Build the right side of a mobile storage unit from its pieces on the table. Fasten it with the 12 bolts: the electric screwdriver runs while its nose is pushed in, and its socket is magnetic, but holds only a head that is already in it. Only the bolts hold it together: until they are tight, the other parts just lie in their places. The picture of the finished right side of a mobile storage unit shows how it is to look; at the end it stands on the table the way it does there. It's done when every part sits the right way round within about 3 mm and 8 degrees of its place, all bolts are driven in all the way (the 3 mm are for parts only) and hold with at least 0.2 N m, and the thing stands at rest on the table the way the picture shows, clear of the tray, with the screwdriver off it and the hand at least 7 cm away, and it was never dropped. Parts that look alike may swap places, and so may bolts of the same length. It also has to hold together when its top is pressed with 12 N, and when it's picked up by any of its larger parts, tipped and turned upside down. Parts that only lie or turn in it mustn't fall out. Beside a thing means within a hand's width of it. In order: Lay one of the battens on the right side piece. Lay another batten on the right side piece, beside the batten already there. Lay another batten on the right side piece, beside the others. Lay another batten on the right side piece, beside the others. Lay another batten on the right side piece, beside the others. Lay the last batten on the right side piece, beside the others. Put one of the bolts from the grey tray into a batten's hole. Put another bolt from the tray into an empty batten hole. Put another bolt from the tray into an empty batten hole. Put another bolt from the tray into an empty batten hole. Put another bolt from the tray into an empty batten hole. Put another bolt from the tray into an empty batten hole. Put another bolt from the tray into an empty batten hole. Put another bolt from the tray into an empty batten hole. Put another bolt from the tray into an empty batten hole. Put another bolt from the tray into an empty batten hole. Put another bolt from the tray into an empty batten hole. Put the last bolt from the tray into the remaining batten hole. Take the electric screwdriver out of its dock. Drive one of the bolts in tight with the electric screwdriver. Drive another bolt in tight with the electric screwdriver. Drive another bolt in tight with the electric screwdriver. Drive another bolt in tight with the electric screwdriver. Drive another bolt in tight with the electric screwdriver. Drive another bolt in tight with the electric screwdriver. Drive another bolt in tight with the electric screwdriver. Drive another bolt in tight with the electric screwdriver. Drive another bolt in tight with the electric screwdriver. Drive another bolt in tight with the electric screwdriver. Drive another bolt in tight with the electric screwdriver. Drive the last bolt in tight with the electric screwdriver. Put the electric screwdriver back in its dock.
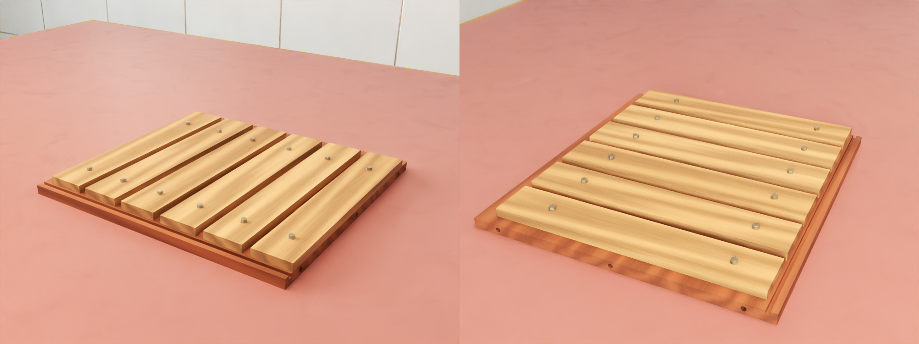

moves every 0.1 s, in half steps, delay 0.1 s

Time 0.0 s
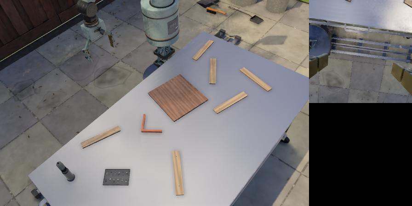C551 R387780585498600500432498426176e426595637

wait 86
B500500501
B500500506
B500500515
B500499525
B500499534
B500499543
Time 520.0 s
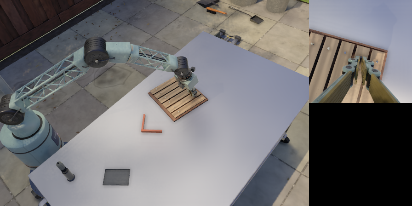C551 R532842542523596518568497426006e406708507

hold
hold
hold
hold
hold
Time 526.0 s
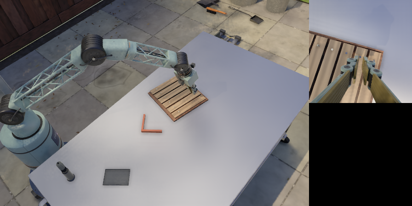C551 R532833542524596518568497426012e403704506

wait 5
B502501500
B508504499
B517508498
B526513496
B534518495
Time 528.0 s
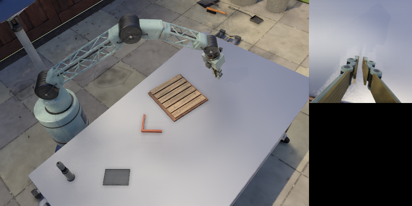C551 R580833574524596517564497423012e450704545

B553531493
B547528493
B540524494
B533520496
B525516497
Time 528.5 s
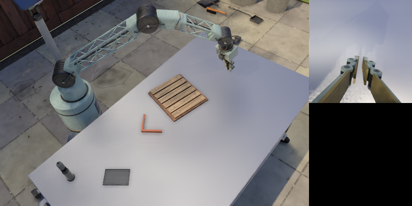C551 R602833589524596516562497421012e471704563

B517511498
hold
hold
hold
hold
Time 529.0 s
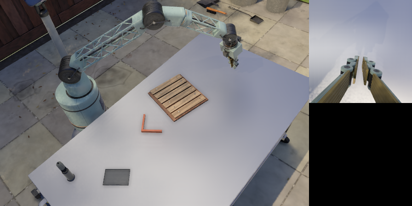C551 R608833593525596516561497421012e477705569

hold
hold
hold
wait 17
R498494499500500500540
R492476494500502500540
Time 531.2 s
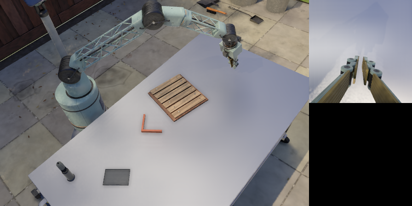C551 R608833593525596516561497421012e477704569

R480458487500502500540
R456454471501506502540
R433464457501508504530
R416474447499510504500
R408480441499510504500
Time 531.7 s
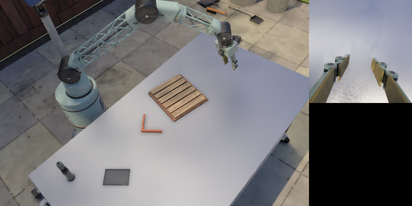C551 R598824586526595515557498418070e470692566

R407482435500510506500
R409482430500512506500
R412484432498512509500
R412488432498512509500
R408492435498512509500
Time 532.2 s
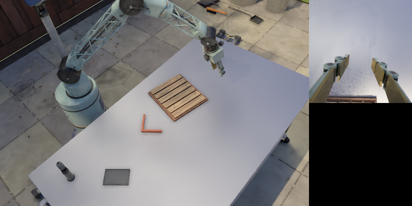C551 R575820570526596513548499412070e455672558

R406492440498512509500
R410488440498512509500
R413486437498512509500
R411490436500514508500
R409492437500514508500
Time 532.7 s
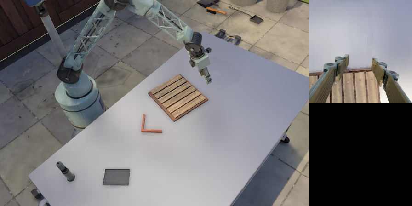C551 R551817553525596510538500407070e440659550

R409490437498514509500
R409488437498514509500
R411486438498514509500
R411486438498514509500
R407488437498514509500
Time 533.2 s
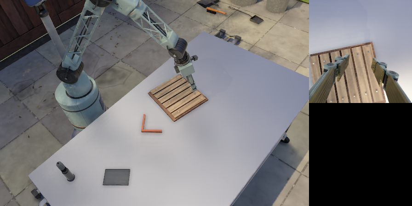C551 R528814537523597508525502403070e425648543

R403490436498514509500
R405490436498516509500
R410490439498516509500
R411488436498516509500
R412488432500516508500
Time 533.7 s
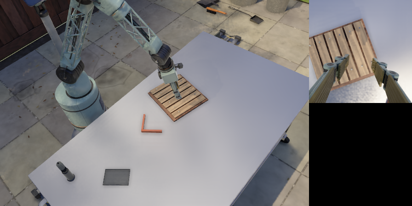C551 R504811521520598505512503401070e410640537

R410486432500516508500
R410488432498514509500
R409488437498514509500
R407486437498516509500
R405486436498516509500
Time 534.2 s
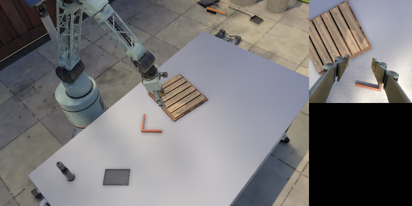C551 R480808504518598504498505400070e395634532

R407486435496516509500
R408488435496516509500
R410488439498516509500
R411488438498516509500
R412490440499516511500
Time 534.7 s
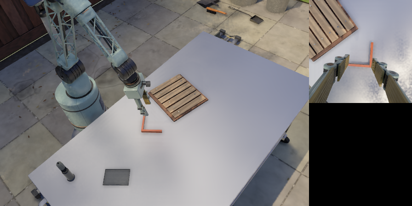C551 R456804487515599503483505402070e380629528

R408490441497516511500
R407490437496516509500
R407490437498516509500
R409492437498516509500
R410490434498516509500
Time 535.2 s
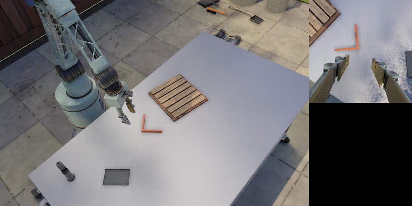C551 R433802472512599502470505405070e368626526

R412486432496514509500
R409486428496514509500
R403484430496514509500
R403486430496516509500
R407488431499516511500
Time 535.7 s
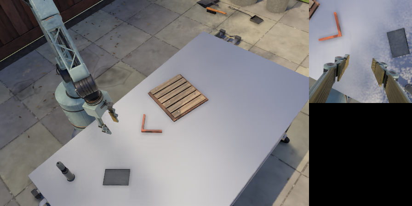C551 R409798454509600500457504410070e357625523

R410488432499514511500
R412486434496514509500
R411486436496512509500
R410484432496512509500
R407486431498514509500
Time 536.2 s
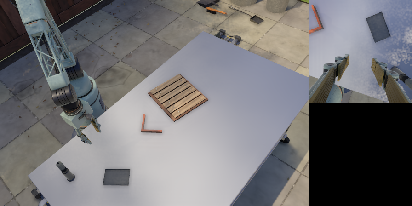C551 R385794438506600500447503415070e350625518

R407486431498514509500
R407490431498512509500
R408492435498510509500
R408492439498512509500
R410490440498512509500
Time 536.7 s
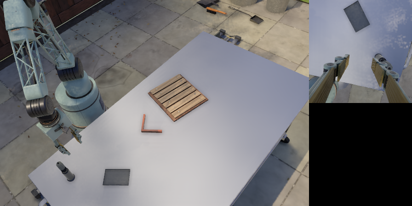C551 R362791421503600500438502422070e343627510

R418490445496510509500
R429496450498508507500
R444508456498504507500
R457516465498502507500
R478512481
